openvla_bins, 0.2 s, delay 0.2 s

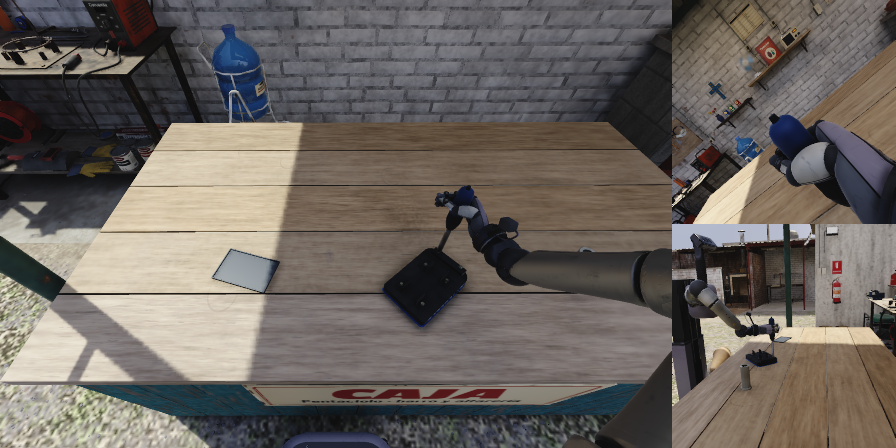R 231 -59 640, -87 -39 31, 50 -62 60, 0, tips 12 40 101, 17 38 103, 4 39 102, -10 41 100. Base. Head 0 50. Camera 662, 0 -64 -77

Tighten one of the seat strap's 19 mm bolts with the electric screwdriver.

127 128 128 128 128 128 0 128 128 128 128 128 128 128 128 128 128 128 128 128 128 128 128 128
